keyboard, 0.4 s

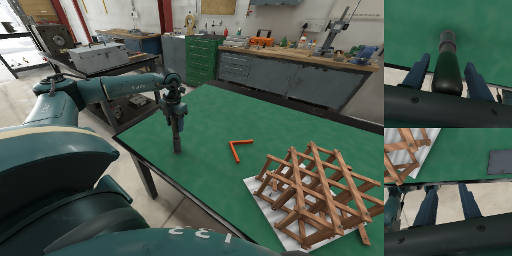R 454 294 35, 0 100 0, 89 1 -46, 34. L -74 395 482, 0 100 1, 80 0 -60, 56. Base. Head 37 40. Camera 566, 0 65 76, 100 0 0

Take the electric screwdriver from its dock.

L> x42
